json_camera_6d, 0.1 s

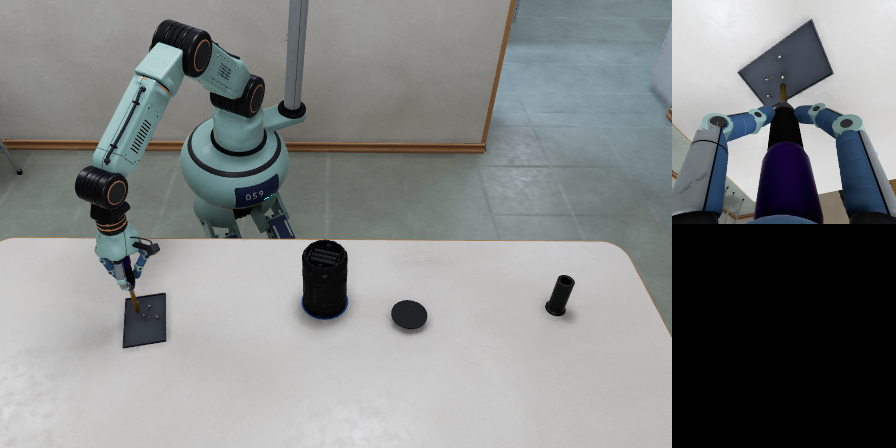R -467 120 1326, -3 76 65, -76 41 -51, 22, tips 0 -19 146, 17 11 146, -16 10 146. Base. Camera 1109, 1 -75 -66
{"arm": {"position": [-0.467, 0.120, 1.326], "rotation": [0.652, 0.506, -0.565, -0.758, 0.405, -0.512], "gripper": 0.022, "thumb": [0.000, -0.019, 0.146], "index": [0.017, 0.011, 0.146], "middle": [-0.016, 0.010, 0.146]}, "base": [0.000, 0.000, 0.000]}

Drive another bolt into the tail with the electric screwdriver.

{"arm": {"position": [-0.461, 0.121, 1.324], "rotation": [0.652, 0.506, -0.565, -0.758, 0.405, -0.512], "gripper": 0.024, "thumb": [0.000, 0.013, 0.125], "index": [-0.020, -0.013, 0.113], "middle": [0.020, -0.011, 0.113]}, "base": [0.000, 0.000, 0.000]}
